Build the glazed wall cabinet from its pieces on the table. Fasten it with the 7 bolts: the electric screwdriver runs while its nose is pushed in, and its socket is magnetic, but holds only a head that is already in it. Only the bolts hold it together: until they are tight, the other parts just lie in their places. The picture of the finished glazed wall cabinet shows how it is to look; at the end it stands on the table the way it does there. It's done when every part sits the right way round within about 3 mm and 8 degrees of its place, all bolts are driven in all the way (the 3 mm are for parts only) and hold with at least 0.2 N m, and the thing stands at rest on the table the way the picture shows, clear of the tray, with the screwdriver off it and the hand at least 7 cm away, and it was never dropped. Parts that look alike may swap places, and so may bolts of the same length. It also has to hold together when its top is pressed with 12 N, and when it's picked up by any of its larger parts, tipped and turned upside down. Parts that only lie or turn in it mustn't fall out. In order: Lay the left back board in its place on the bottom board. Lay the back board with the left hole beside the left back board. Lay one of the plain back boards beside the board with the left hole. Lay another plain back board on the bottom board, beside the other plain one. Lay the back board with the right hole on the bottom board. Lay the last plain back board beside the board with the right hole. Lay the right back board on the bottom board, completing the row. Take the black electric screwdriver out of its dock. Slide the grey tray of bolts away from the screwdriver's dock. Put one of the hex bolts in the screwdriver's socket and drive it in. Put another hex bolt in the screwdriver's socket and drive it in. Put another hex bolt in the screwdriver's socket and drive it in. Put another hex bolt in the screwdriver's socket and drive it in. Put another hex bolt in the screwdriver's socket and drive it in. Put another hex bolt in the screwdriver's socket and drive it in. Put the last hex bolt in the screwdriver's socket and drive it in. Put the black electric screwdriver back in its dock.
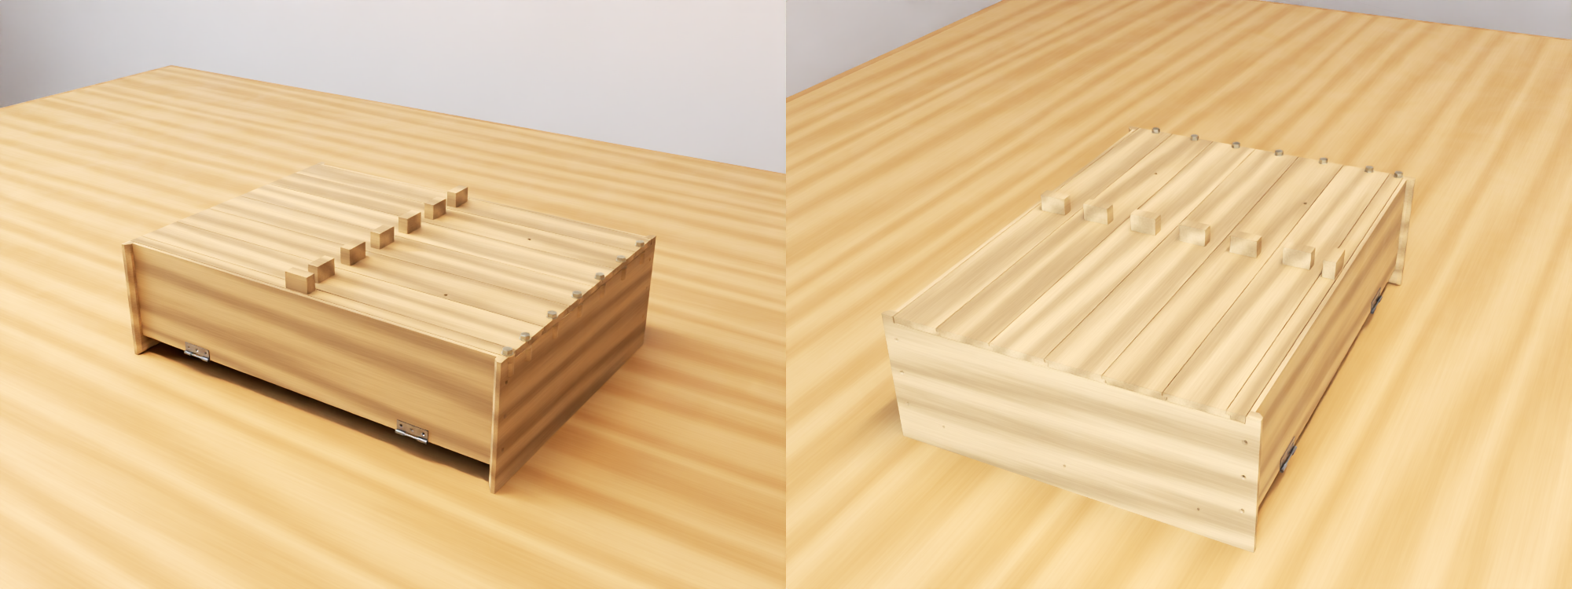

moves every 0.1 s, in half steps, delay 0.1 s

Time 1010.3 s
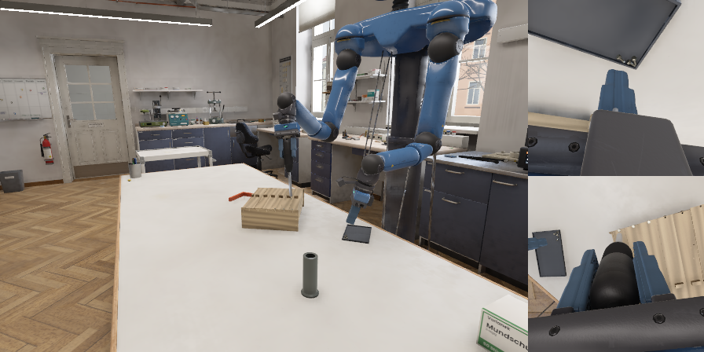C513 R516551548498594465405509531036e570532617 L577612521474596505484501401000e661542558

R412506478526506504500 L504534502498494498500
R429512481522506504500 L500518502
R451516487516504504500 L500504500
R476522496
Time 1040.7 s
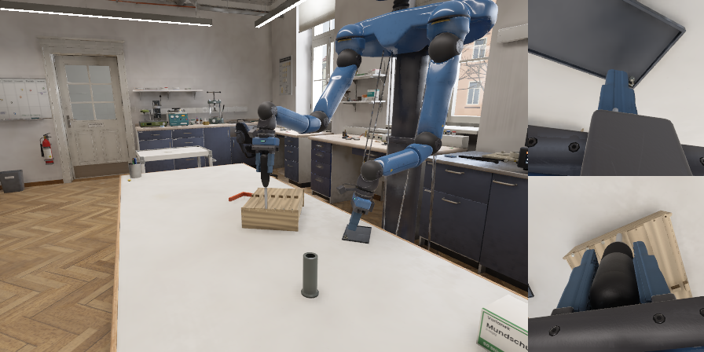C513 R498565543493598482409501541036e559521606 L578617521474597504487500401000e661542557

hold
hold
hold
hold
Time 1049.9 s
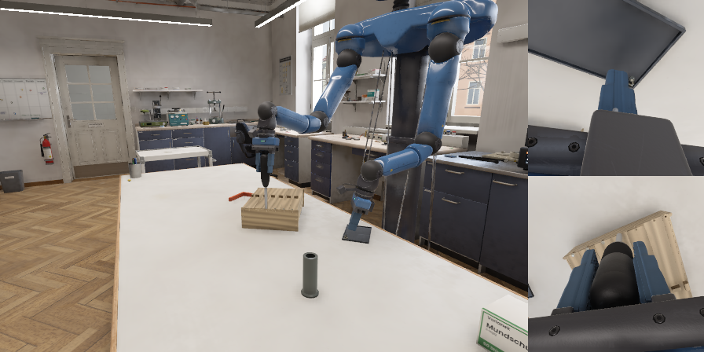C513 R498565543493598482409501541036e559521606 L578617521474597504487500401000e661542558

L468508499500474500500
L460510500500468498500
R498518500 L462512502500468498500
L472512501500478500500
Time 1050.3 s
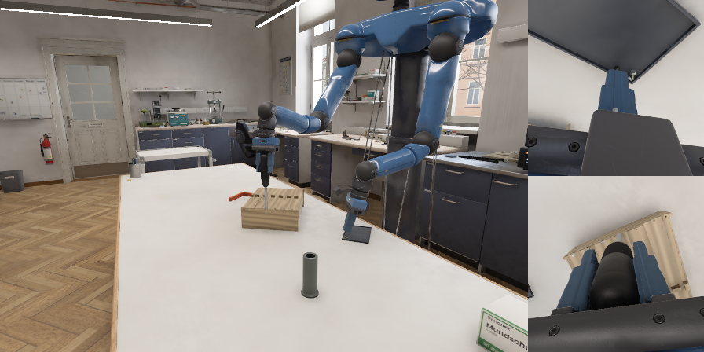C513 R498565543493598482409501541036e559521606 L572618522475597499506500400000e655541556

L488514501500490500500
L498514500
L502514500
L506510501
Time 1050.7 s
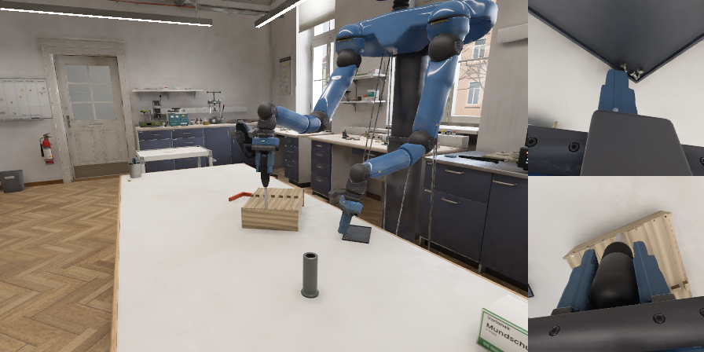C513 R498565542493598482409501541036e559521606 L570621522475597497513500401000e654541556

L510504501
L514502501
L514500501
L516502502
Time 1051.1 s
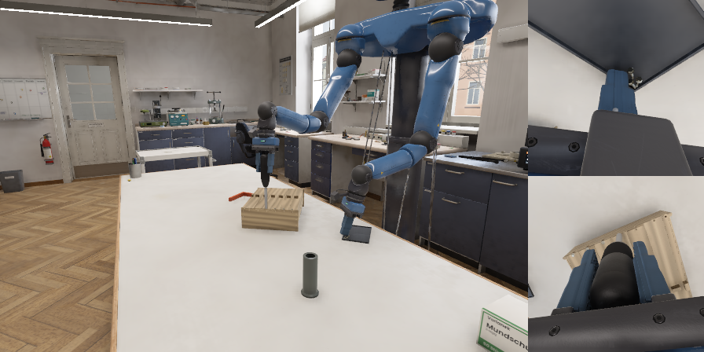C513 R498565542493598483409501541036e559521606 L573622522475597497513500401000e657541557

L518502500
L518502500
L518502502
L518502502
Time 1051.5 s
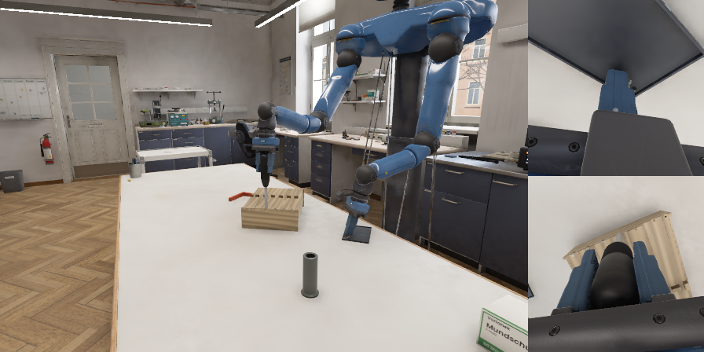C513 R498565542493598483409501541036e559521606 L577622523475597497513500401000e661542558

L518500502
L514492501
L510484501500502500500
L504482498496514500500
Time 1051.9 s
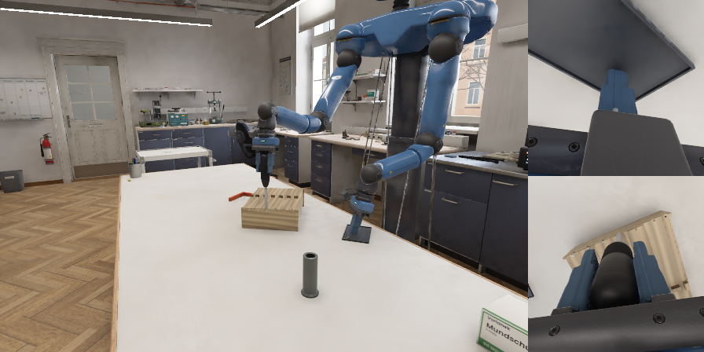C513 R498565542493598482409501541036e559521606 L581620523475597497513500401000e665543560

L498484498492530497500
L496484498486546497500
L496484500484560496500
L494486499482564496500
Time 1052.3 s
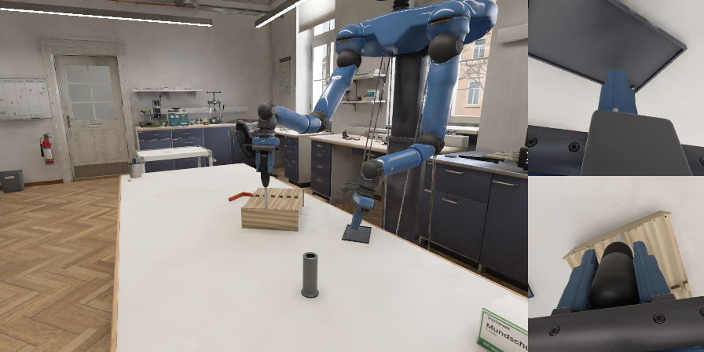C513 R498565542493598483409501541036e559521606 L581616523475597496486492401000e666543561

L494486497482566494514
L496488498482566494506
L496488498484566495500
L498490498485566493500
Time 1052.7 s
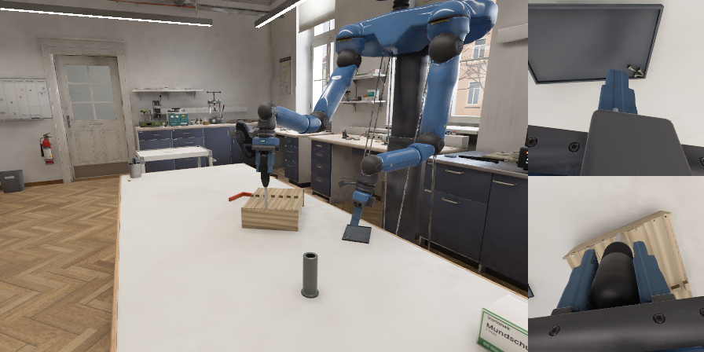C513 R498565542493598483409501541036e559521606 L581613523476597495440481422009e665543561

L496490498485564493493
L496492498485566493500
L496494498485566493500
L496496498487566491500
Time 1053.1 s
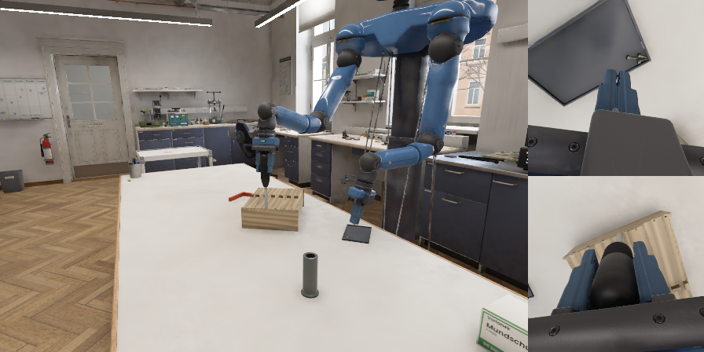C513 R498565542493598483409501541036e559521606 L581611523479598495409478464004e664543560

L496496498489566491500
L496496498489566491500
L498496498489566491500
L498498498491566491500
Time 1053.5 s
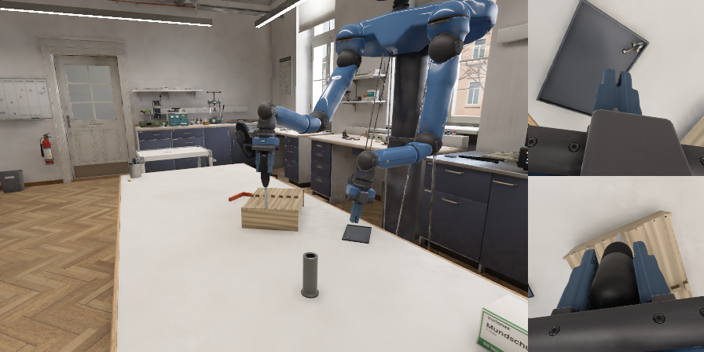C513 R498565542493598483409501541036e559521606 L581609523483598496402484514004e662542559

L498502498491566489504
L496504498493566489500
L496504500493568489500
L496504500495568489500
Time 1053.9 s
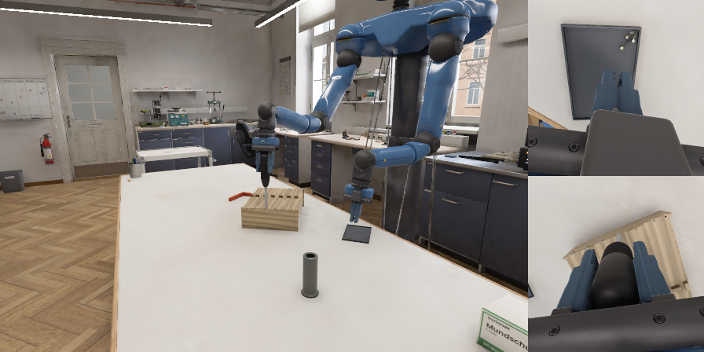C513 R498565542493598482409501541036e559521606 L580609523488599497421492561006e659542558

L498506500497566488500
L498508500497566488500
L498510500499566490500
L498516500501556490500
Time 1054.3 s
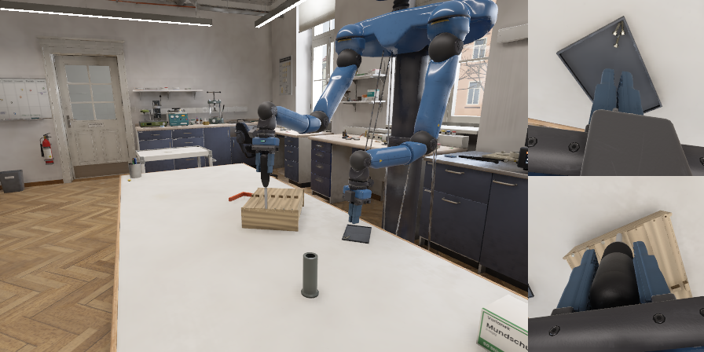C513 R498565542493598483409501541036e559521606 L580611523495600499461499592006e654541556

L498524498501542492500
L498534498501524494500
L498536498500510498500
L498524500
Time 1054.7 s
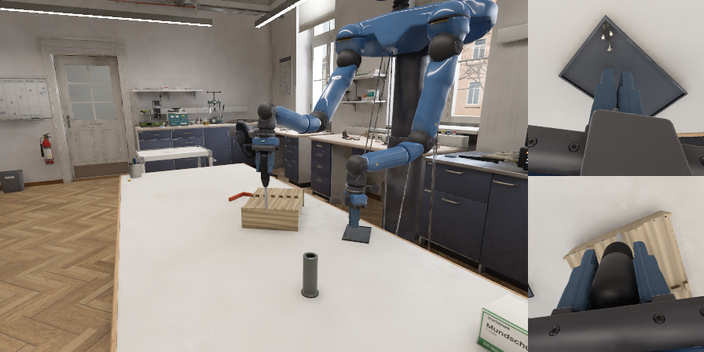C513 R498565542493598483409501541036e559521606 L581617523500600500487500599006e651540554

hold
hold
hold
L498502498
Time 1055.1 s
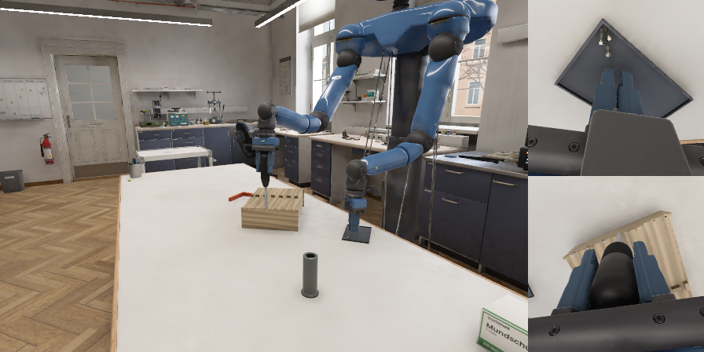C513 R498565542493598482409501541036e559521606 L581618523500600500487500599006e651540555

hold
hold
hold
hold
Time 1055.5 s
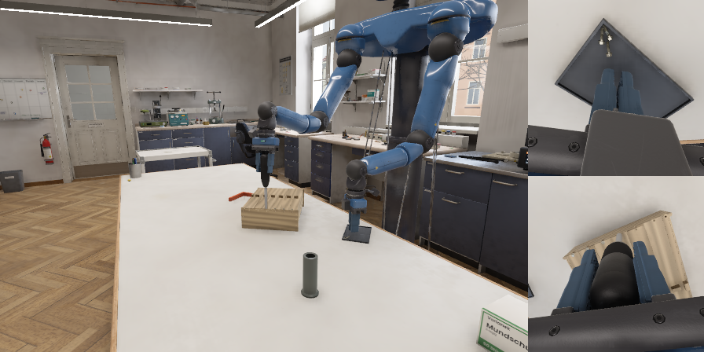C513 R498565542493598483409501541036e559521606 L581618523500600500487500599006e651540554

hold
hold
hold
hold
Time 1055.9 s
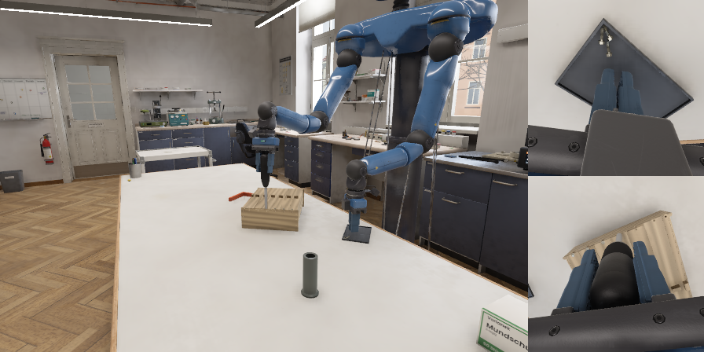C513 R498565542493598482409501541036e559521606 L581618523500600500487500599006e651540554

hold
hold
hold
hold
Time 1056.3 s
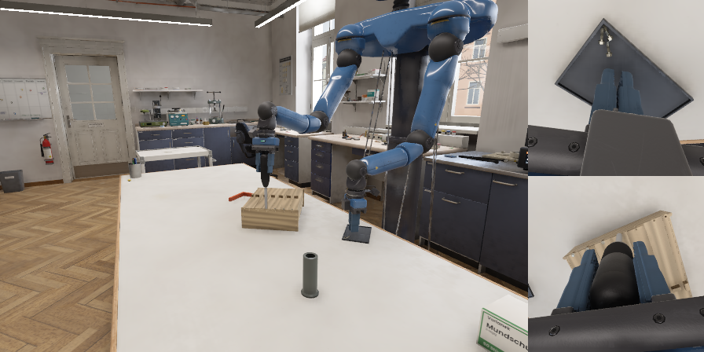C513 R498565542493598483409501541036e559521606 L581618523500600500487500599006e651540554

hold
hold
hold
hold
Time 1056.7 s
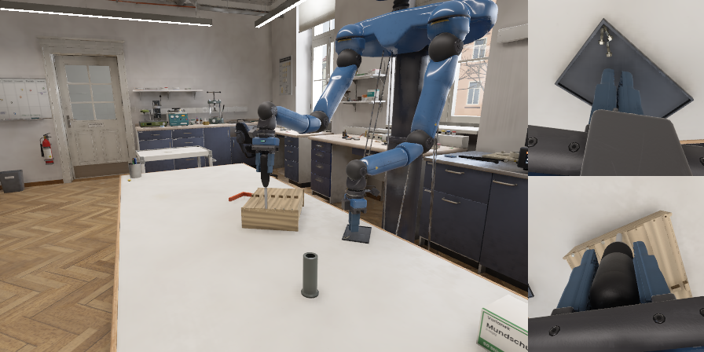C513 R498565542493598483409501541036e559521606 L581618523500600500487500599006e651540554

hold
hold
hold
hold
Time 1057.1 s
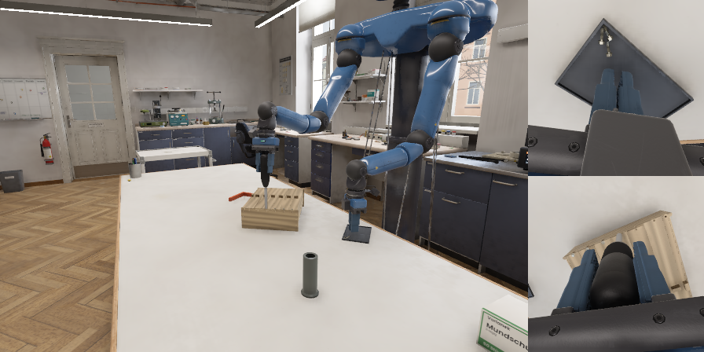C513 R498565542493598483409501541036e559521606 L581618523500600500487500599006e651540554

hold
hold
hold
hold
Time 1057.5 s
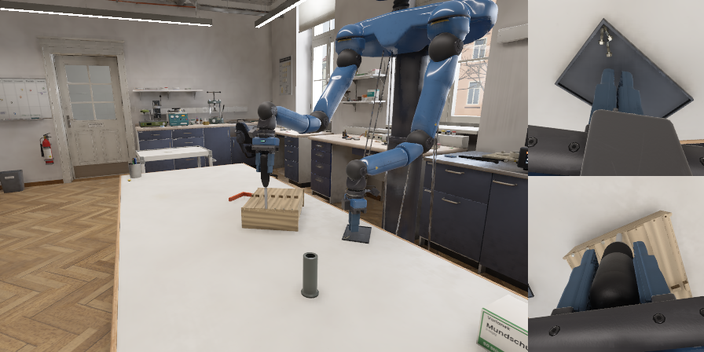C513 R498565542493598483409501541036e559521606 L581618523500600500487500599006e651540554

hold
hold
hold
hold
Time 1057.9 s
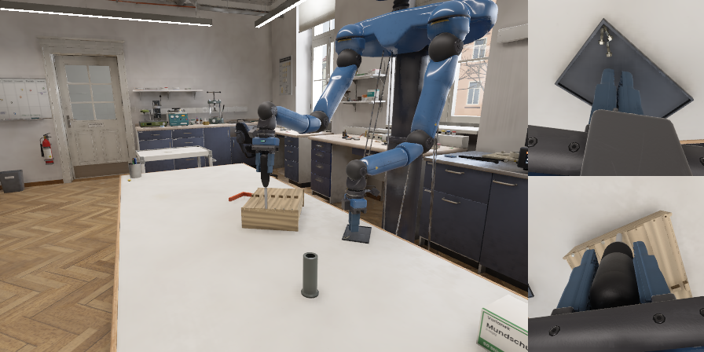C513 R498565542493598483409501541036e559521606 L581618523500600500487500599006e651540554

hold
hold
hold
hold
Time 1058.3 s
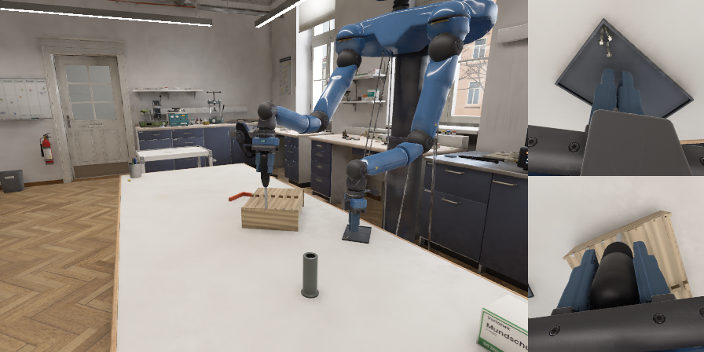C513 R498565542493598483409501541036e559521606 L581618523500600500487500599006e651540554

hold
hold
hold
hold
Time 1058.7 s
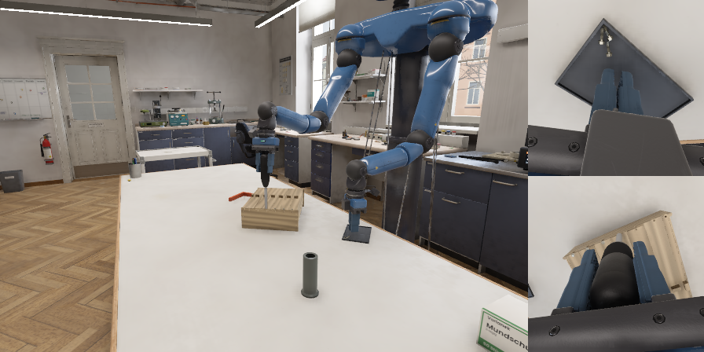C513 R498565542493598482409501541036e559521606 L581618523500600500487500599006e651540554

hold
hold
hold
hold
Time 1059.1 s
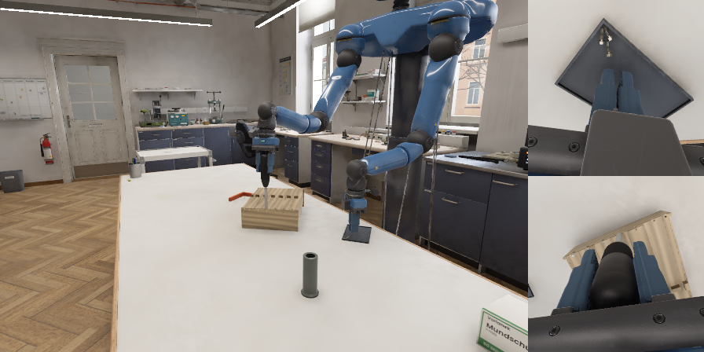C513 R498565542493598483409501541036e559521606 L581618523500600500487500599006e651540554

hold
hold
hold
hold
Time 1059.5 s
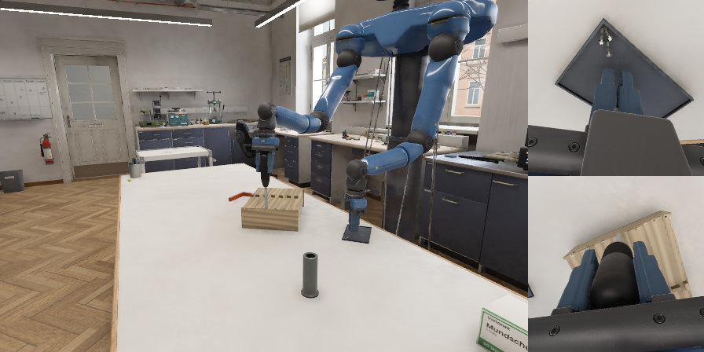C513 R498565542493598483409501541036e559521606 L581618523500600500487500599006e651540554

hold
hold
hold
hold
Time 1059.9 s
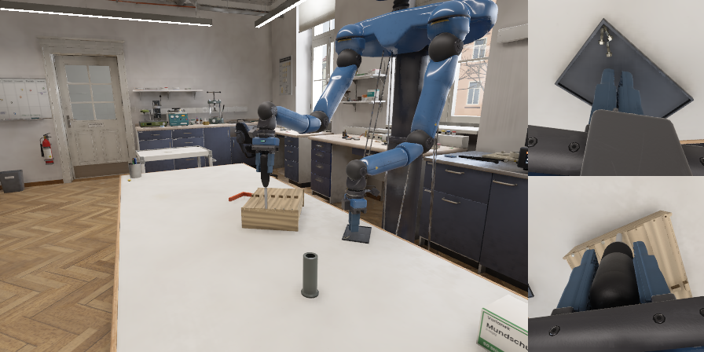C513 R498565542493598483409501541036e559521606 L581618523500600500487500599006e651540554

hold
hold
hold
hold
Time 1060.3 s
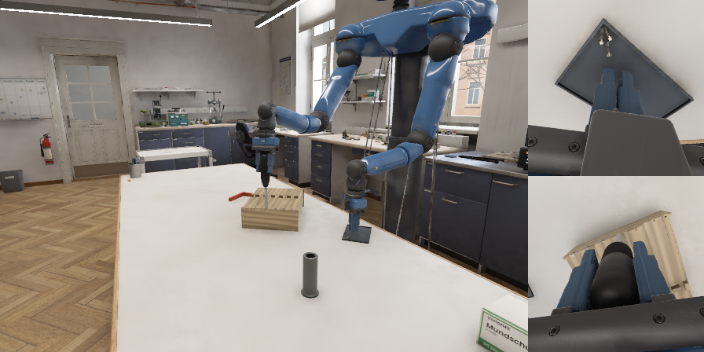C513 R498565542493598483409501541036e559521606 L581618523500600500487500599006e651540554

hold
hold
hold
hold
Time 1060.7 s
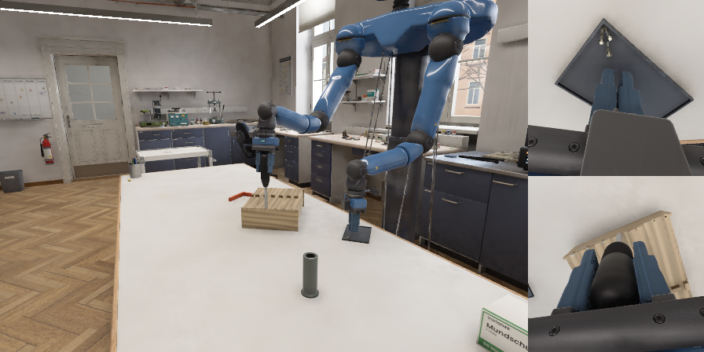C513 R498565542493598482409501541036e559521606 L581618523500600500487500599006e651540554

hold
hold
hold
hold
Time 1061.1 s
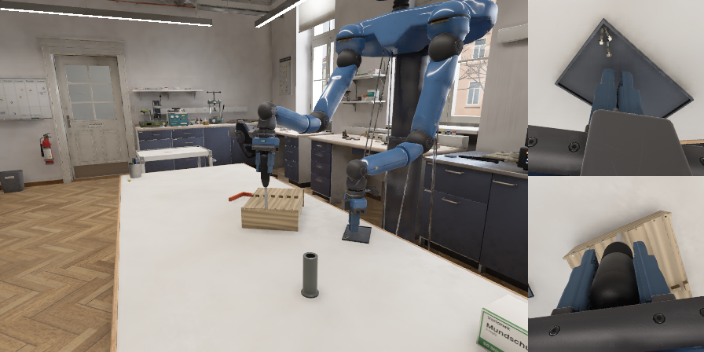C513 R498565542493598483409501541036e559521606 L581618523500600500487500599006e651540554

hold
hold
hold
hold
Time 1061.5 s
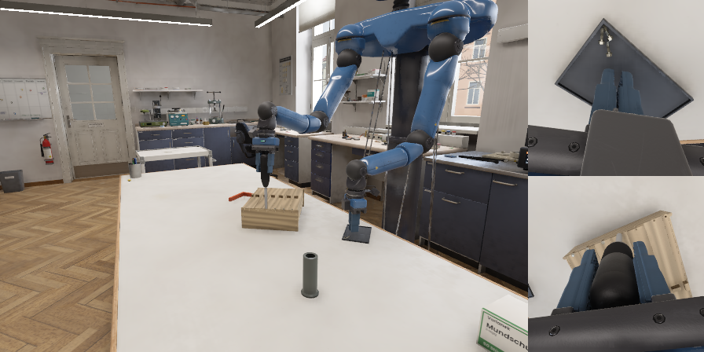C513 R498565542493598483409501541036e559521606 L581618523500600500487500599006e651540554

hold
hold
hold
hold
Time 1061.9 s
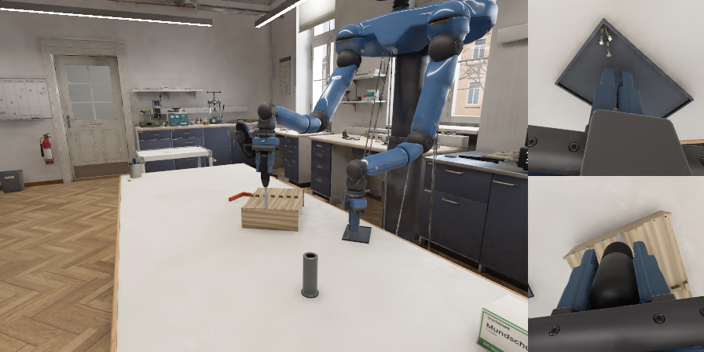C513 R498565542493598483409501541036e559521606 L581618523500600500487500599006e651540554

hold
hold
hold
hold
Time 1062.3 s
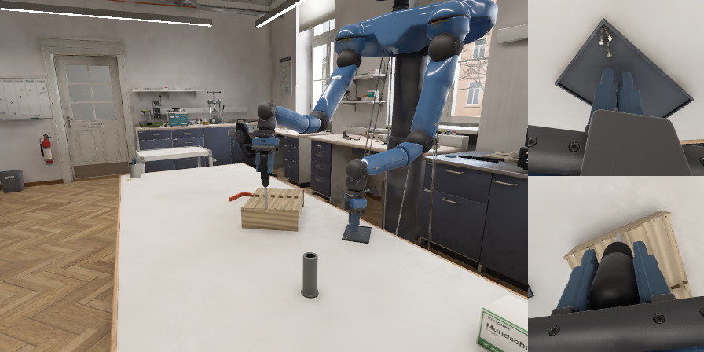C513 R498565542493598483409501541036e559521606 L581618523500600500487500599006e651540554

hold
hold
hold
hold
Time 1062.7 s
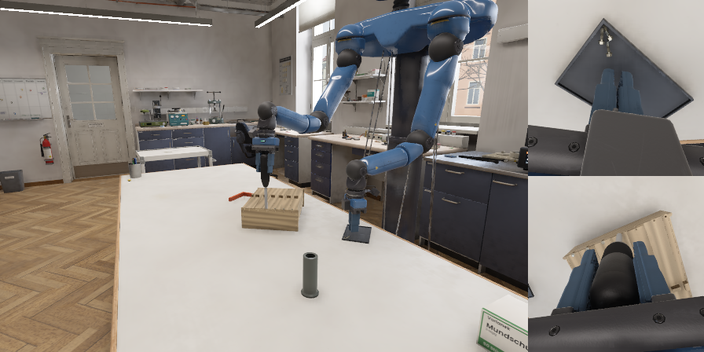C513 R498565542493598483409501541036e559521606 L581618523500600500487500599006e651540554

hold
hold
hold
hold
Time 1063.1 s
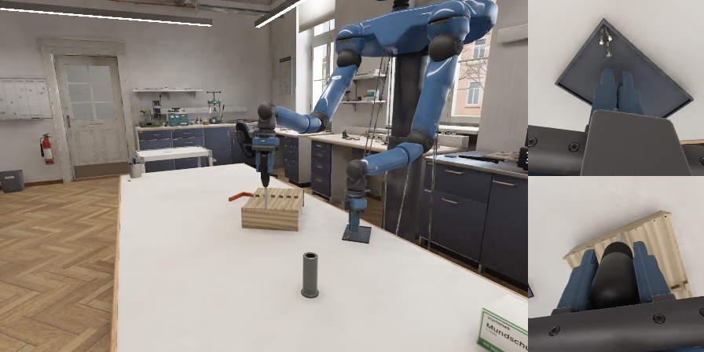C513 R498565542493598483409501541036e559521606 L581618523500600500487500599006e651540554

hold
hold
hold
hold
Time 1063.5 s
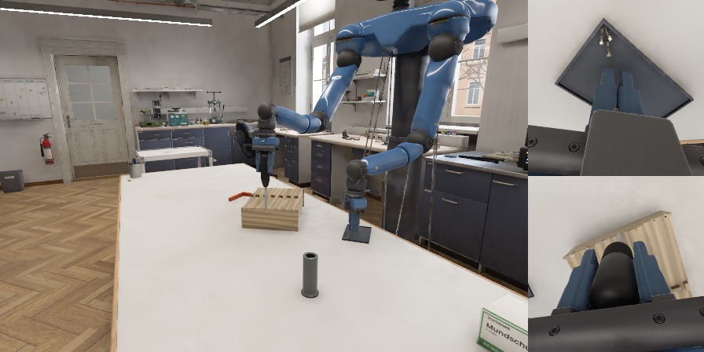C513 R498565542493598483409501541036e559521606 L581618523500600500487500599006e651540554

hold
hold
hold
hold
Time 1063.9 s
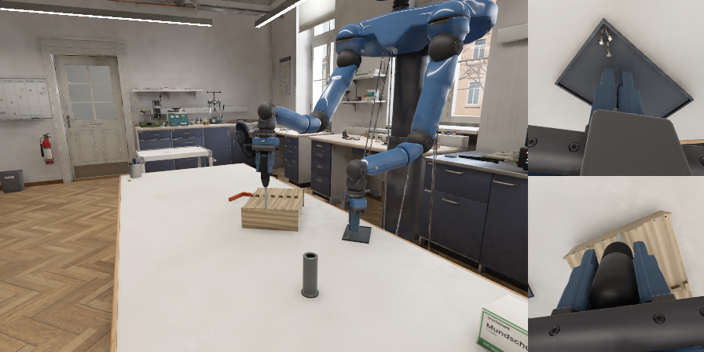C513 R498565542493598483409501541036e559521606 L581618523500600500487500599006e651540554

hold
hold
hold
hold
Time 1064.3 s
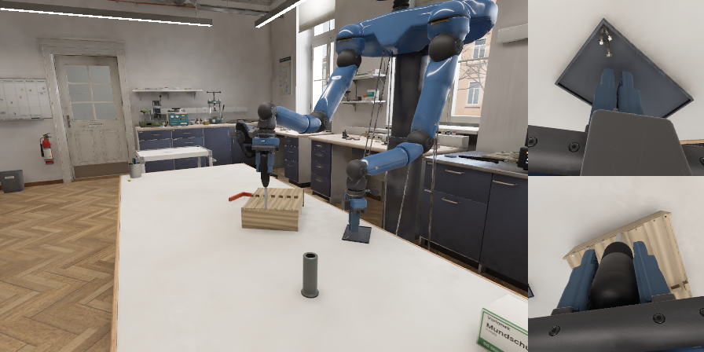C513 R498565542493598482409501541036e559521606 L581618523500600500487500599006e651540554

hold
hold
hold
hold
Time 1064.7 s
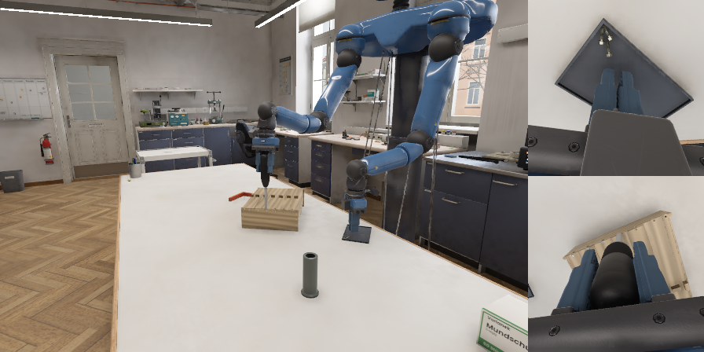C513 R498565542493598483409501541036e559521606 L581618523500600500487500599006e651540554

hold
hold
hold
hold
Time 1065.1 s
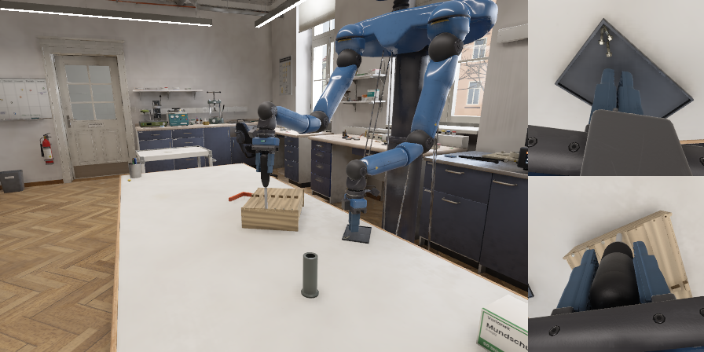C513 R498565542493598483409501541036e559521606 L581618523500600500487500599006e651540554

hold
hold
hold
hold
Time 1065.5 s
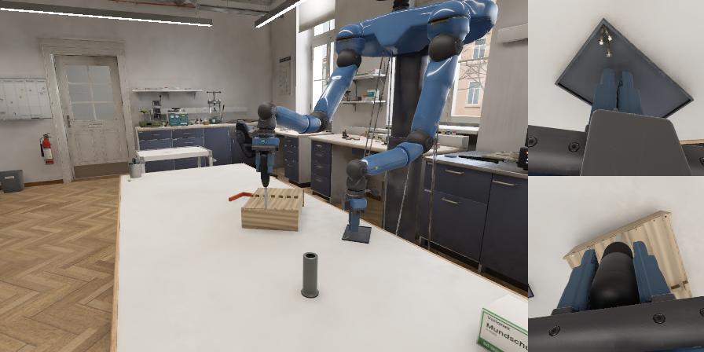C513 R498565542493598482409501541036e559521606 L581618523500600500487500599006e651540554

hold
hold
hold
hold
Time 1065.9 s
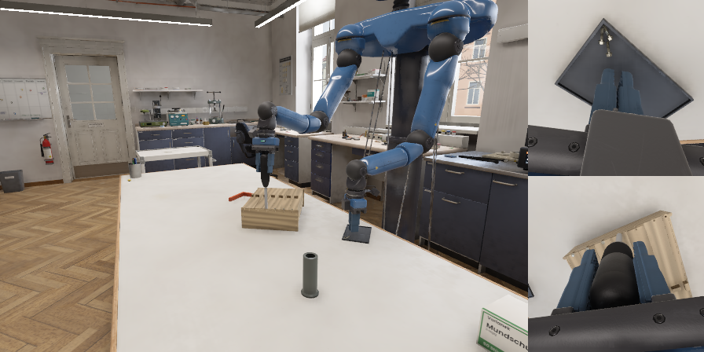C513 R498565542493598483409501541036e559521606 L581618523500600500487500599006e651540554

hold
hold
hold
hold
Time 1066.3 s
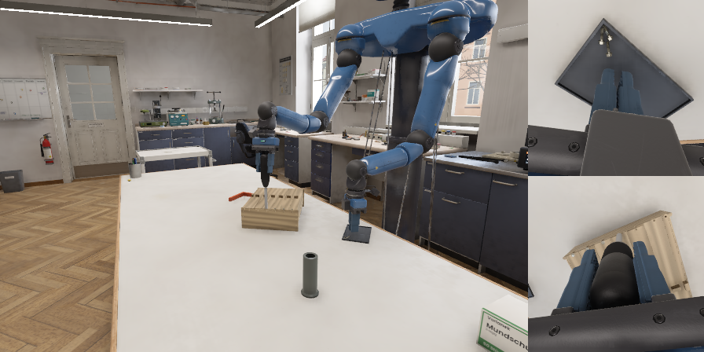C513 R498565542493598483409501541036e559521606 L581618523500600500487500599006e651540554

hold
hold
hold
hold
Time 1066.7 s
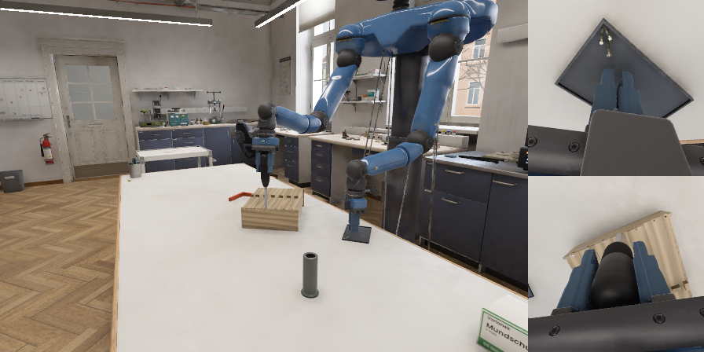C513 R498565542493598483409501541036e559521606 L581618523500600500487500599006e651540554

hold
hold
hold
hold
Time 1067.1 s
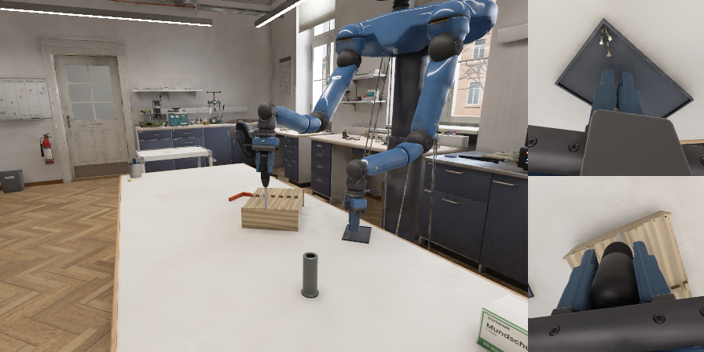C513 R498565542493598482409501541036e559521606 L581618523500600500487500599006e651540554

hold
hold
hold
hold
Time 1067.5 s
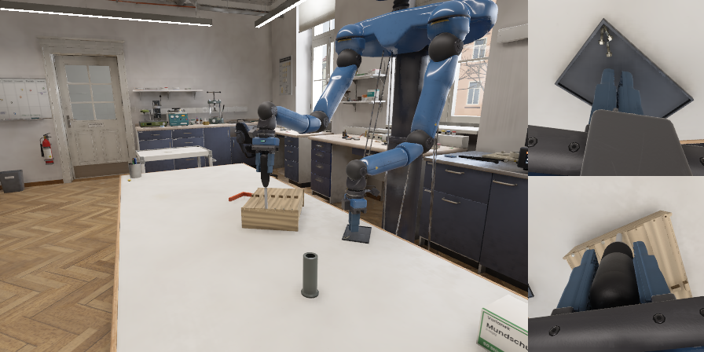C513 R498565542493598483409501541036e559521606 L581618523500600500487500599006e651540554

hold
hold
hold
hold
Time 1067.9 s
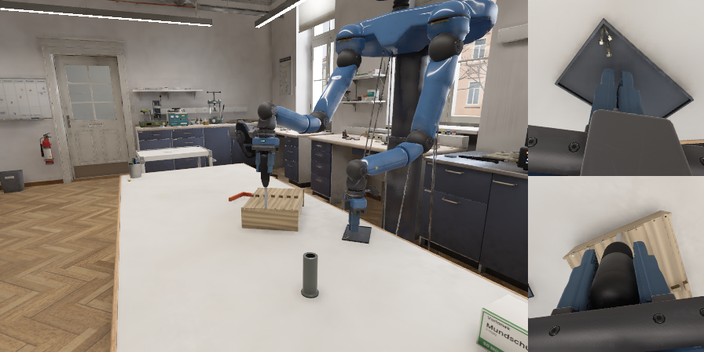C513 R498565542493598483409501541036e559521606 L581618523500600500487500599006e651540554

hold
hold
hold
hold
